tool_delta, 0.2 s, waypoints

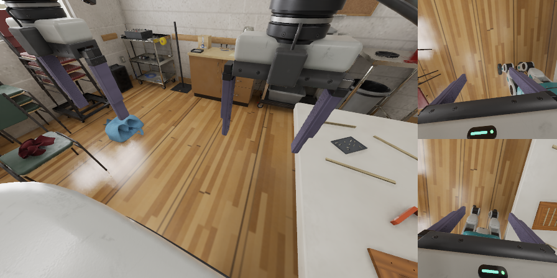R 102 196 204, 1 100 0, 93 -1 -36, 128. L -265 187 296, 0 100 0, 93 0 -36, 128. Base. Head 25 45. Camera 577, 0 71 71, 100 0 0

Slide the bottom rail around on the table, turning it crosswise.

R499509500501500503500 L509509500500500498500 B500500514 E499500
